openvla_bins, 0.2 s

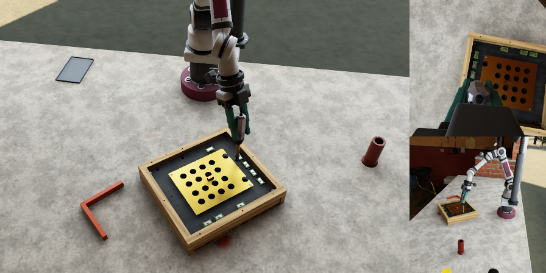R 97 -10 1088, 21 84 50, -81 44 -40, 29. Camera 966, 0 -68 -73

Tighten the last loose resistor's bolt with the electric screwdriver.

128 122 123 128 128 128 1
